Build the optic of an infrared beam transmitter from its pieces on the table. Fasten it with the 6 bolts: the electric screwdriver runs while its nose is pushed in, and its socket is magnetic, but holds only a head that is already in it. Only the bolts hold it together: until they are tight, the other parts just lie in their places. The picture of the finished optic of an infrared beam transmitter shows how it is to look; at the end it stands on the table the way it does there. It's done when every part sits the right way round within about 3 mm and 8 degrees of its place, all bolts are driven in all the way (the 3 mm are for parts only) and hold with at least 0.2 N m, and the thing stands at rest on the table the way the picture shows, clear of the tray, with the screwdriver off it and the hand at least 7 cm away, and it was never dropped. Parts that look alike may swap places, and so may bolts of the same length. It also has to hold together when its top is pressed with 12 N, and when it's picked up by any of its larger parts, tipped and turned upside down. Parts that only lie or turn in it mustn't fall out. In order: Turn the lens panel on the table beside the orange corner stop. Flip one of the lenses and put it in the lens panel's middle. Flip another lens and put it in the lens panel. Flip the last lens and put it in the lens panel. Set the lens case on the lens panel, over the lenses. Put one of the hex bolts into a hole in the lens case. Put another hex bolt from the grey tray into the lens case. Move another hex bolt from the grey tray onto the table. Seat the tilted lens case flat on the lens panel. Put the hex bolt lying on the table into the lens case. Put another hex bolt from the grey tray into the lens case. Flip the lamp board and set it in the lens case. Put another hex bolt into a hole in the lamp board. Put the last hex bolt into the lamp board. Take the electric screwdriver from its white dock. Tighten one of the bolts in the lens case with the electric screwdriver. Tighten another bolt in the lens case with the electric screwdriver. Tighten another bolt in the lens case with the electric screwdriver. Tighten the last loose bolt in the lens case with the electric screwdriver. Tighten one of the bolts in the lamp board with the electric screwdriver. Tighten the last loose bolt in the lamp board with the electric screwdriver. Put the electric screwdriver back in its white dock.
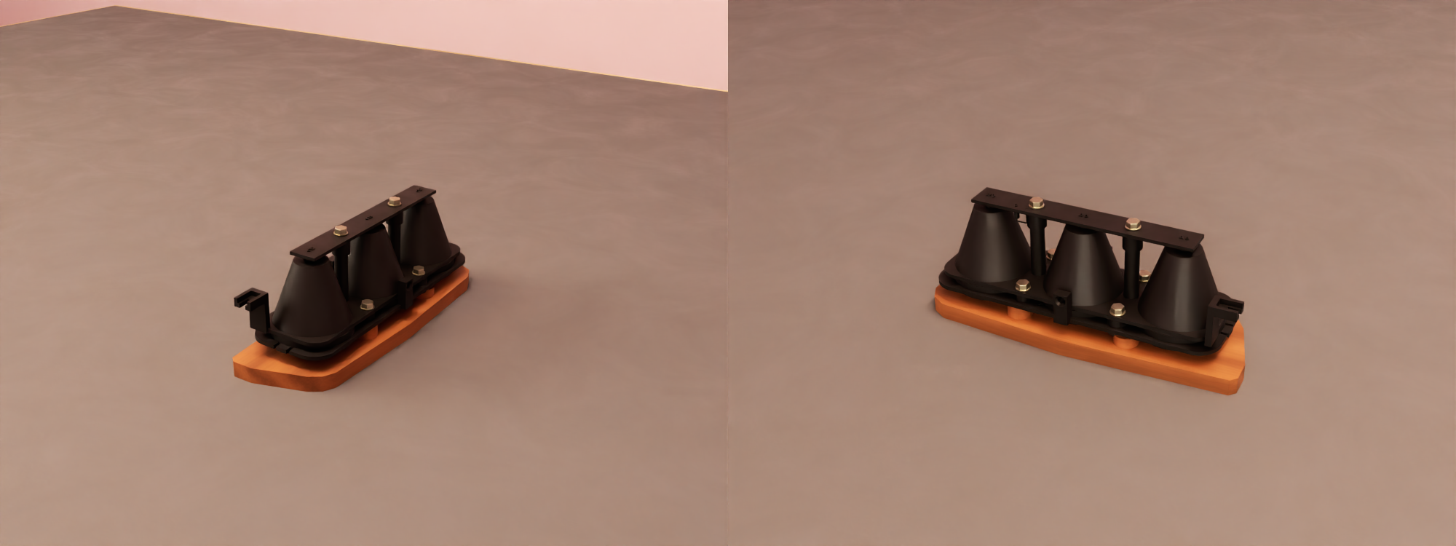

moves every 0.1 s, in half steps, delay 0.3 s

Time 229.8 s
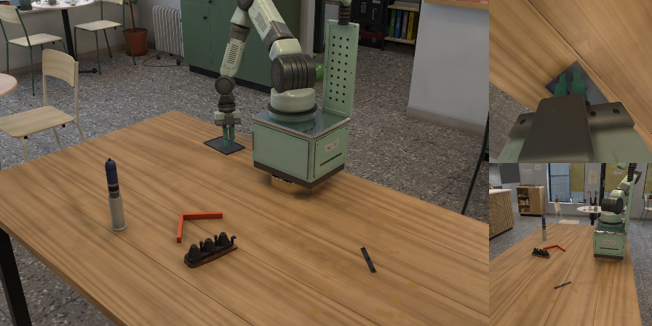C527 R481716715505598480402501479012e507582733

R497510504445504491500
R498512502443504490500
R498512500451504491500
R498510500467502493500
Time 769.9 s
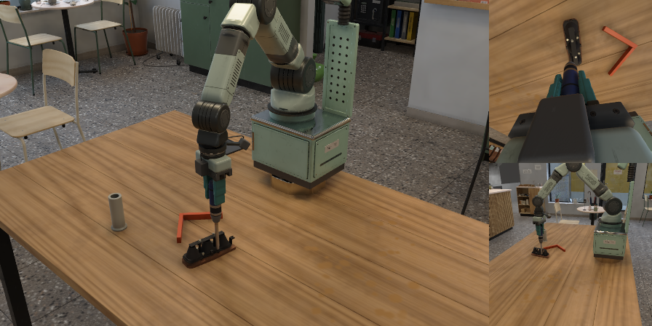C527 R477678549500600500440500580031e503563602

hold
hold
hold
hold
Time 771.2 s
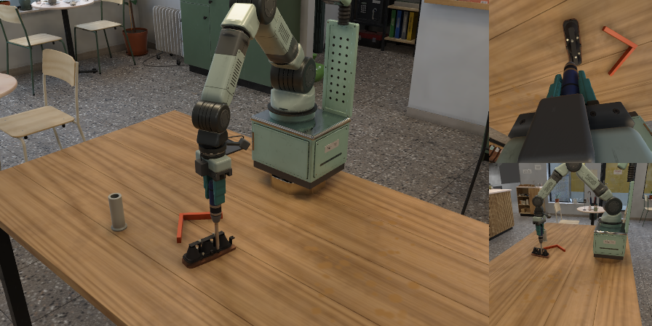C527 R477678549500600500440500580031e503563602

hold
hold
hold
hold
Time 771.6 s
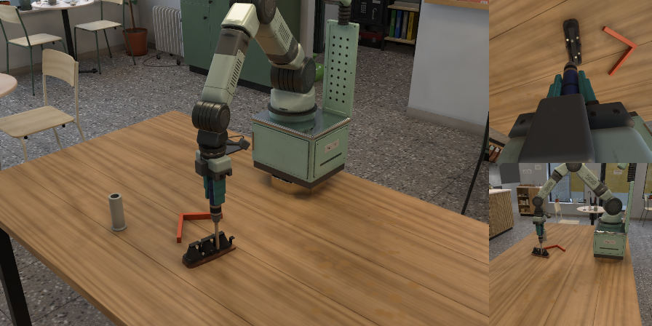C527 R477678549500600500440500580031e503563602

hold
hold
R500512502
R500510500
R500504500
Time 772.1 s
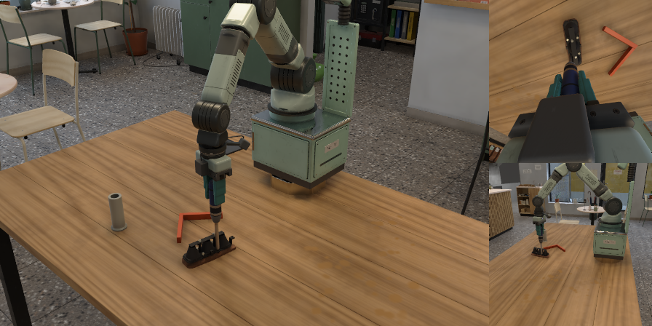C527 R477678549500600500440500580031e503563602

R500498500
R493496495505500495500
R483498488510500489500
R474504480513500482500
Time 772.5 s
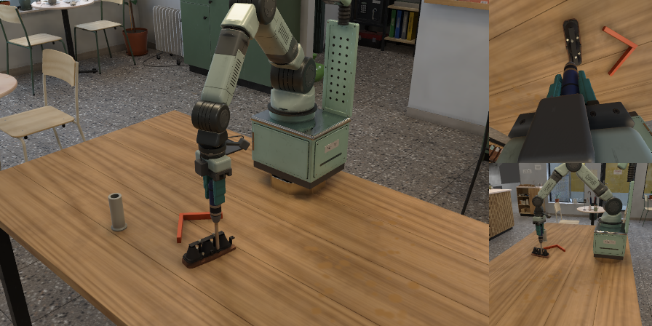C527 R477678549500600500440500580031e503563602

R469506476515500478500
R465508473517500476500
R465510473517500478500
R465512473515500478500
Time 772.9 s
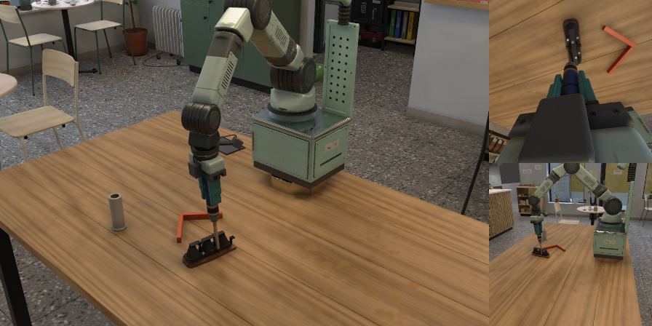C527 R474678547508599506440500580031e499568599

R465512473515500478500
R471512476513500482500
R478510483510500487500
R489502492505500493500
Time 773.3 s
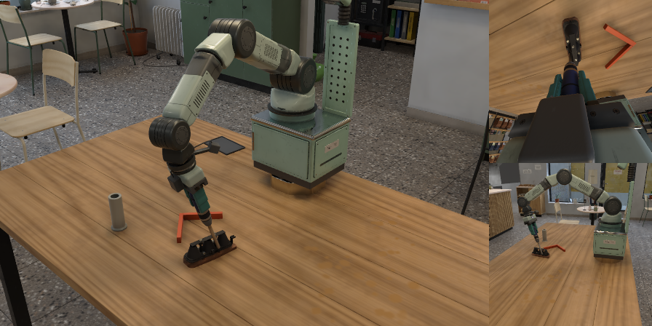C527 R467679542527594520440500580031e488586592

R496496497
R503490496
R507490493
R507490491
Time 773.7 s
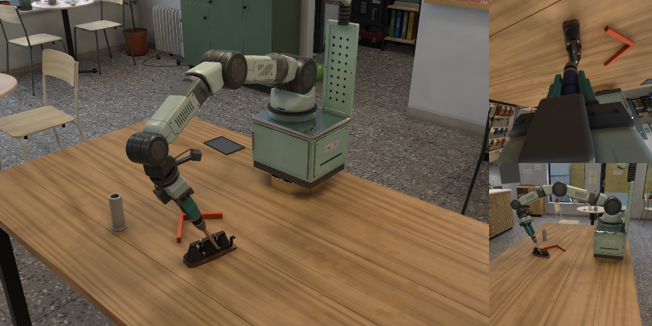C527 R462681538536589527440501580031e483603587

R507492491
R505496493
hold
hold
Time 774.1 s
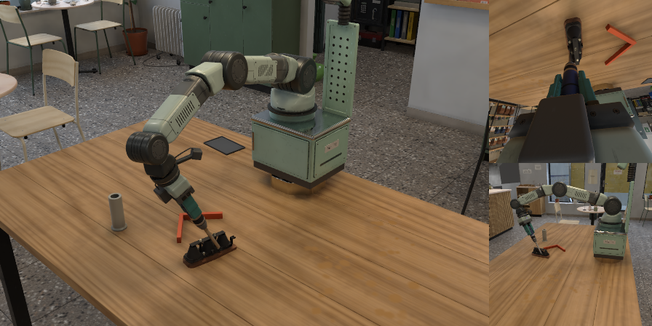C527 R463680537536589527440501580031e484603587

hold
hold
hold
hold
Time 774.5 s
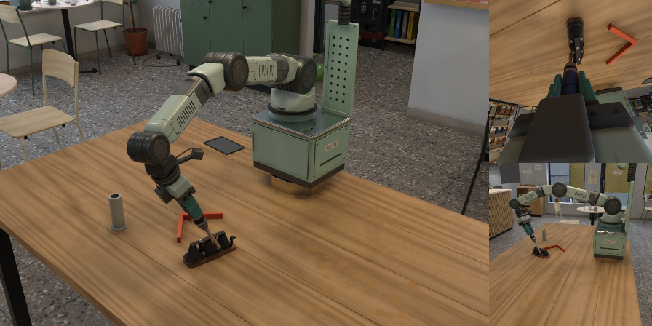C527 R464679536536589527440501580031e484603587

hold
hold
hold
hold
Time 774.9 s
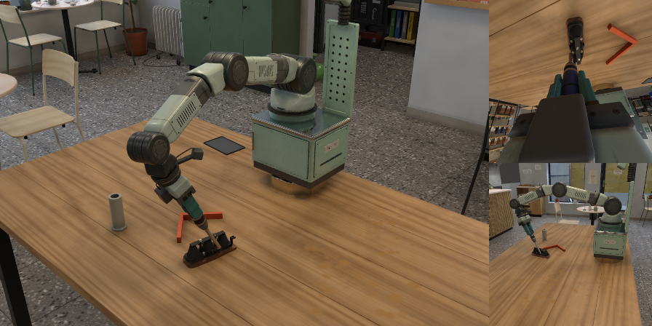C527 R464679536536589527440501580031e484603587

hold
hold
hold
hold
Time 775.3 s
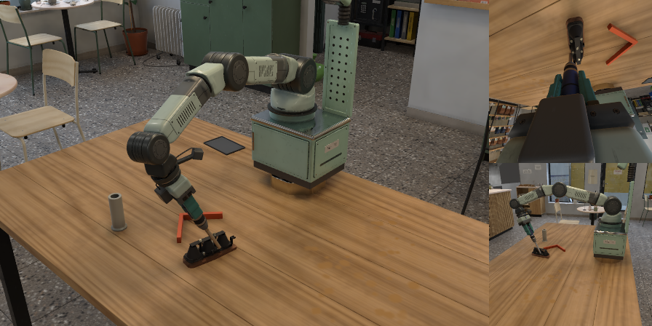C527 R464679536536589527440501580031e484603587

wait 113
R502494502
R505486505497500504500
R513470510493500509500
R522452517485500518500
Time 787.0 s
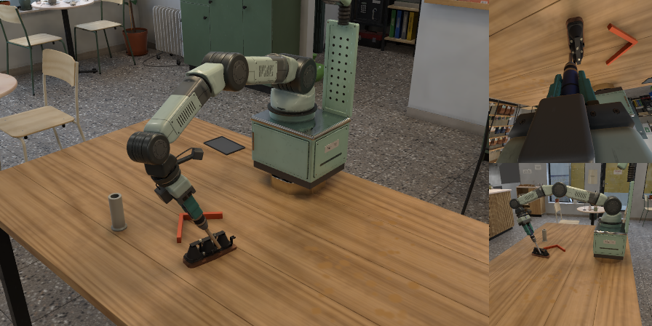C527 R464679536536589527440501580031e484603587

R529440526482502526500
R529442540480502528500
R523456554480502528500
R517474565480500528500
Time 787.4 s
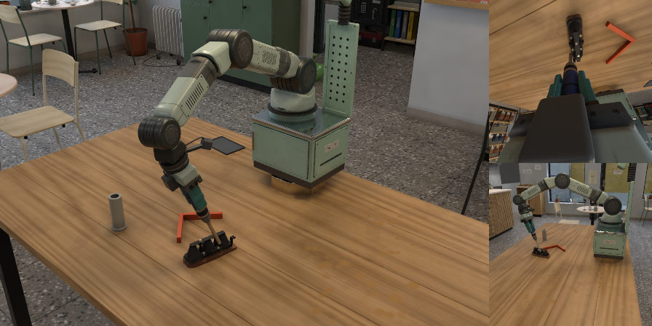C527 R467673539528594520440501580031e487589590

R514486564482500526500
R507494551487500518500
R504496533492502511500
R502498516
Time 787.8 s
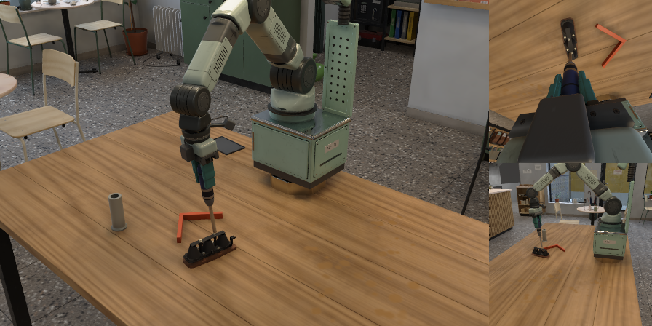C527 R471666548510599507441501580031e499563604

R501498504500500502500
hold
hold
hold
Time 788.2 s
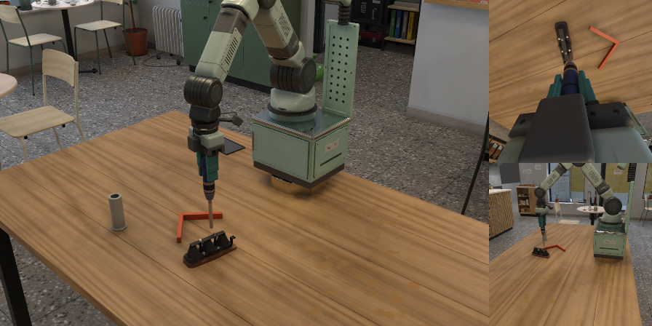C527 R473665556501600500441500581031e504555611

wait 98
R502506500
R502518500
R502532500
R502542500
R504540501
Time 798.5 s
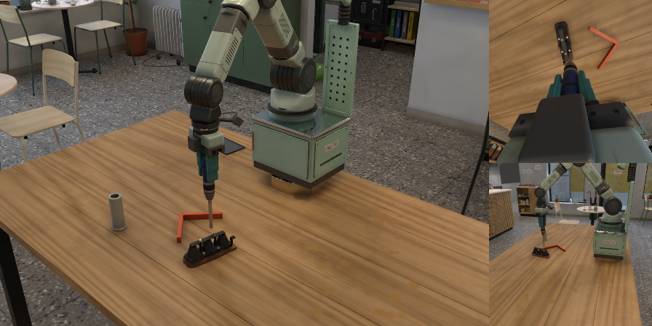C527 R473665556500600500441500581031e505556611

R502530500
R500516498
R500510500
R500504500
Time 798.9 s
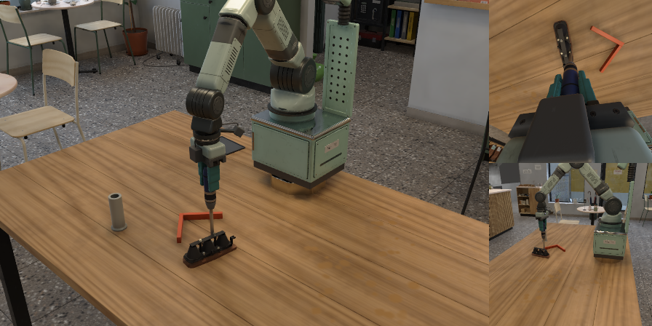C527 R473672556500600500441500581031e503559607

R498502500
R498504498
R496504497
R496502497
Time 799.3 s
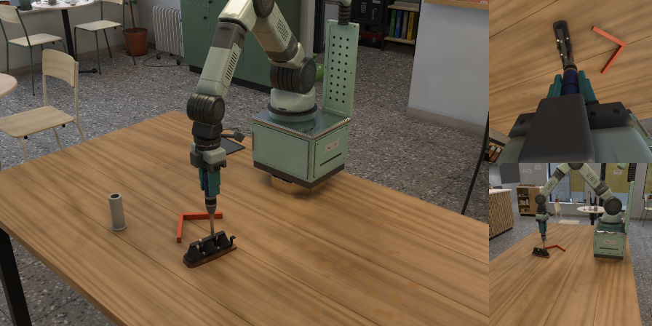C527 R473676556500600500441500581031e502560606

R496502497
hold
hold
R500504500
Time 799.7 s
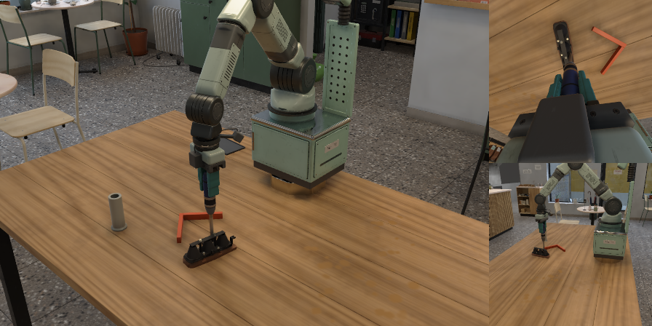C527 R473676555501600501441500581031e502560606

R502502502
R502504502
R500508500
R500508500
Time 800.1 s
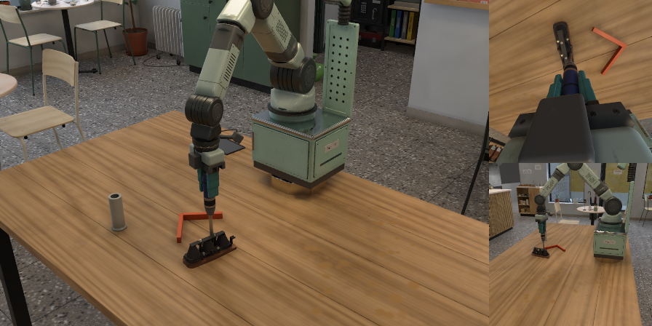C527 R472676555501600501441500581031e502561605

R500508500
hold
hold
hold
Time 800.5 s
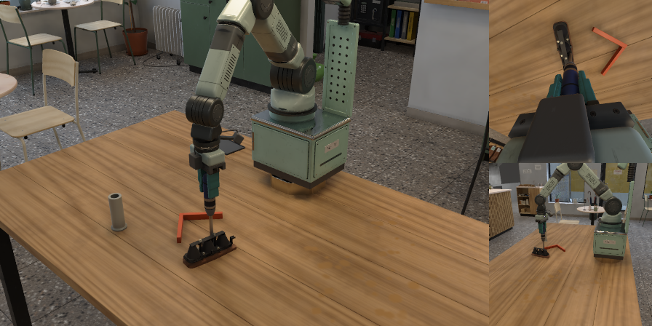C527 R473677555500600500441500581031e502561605

hold
hold
hold
hold
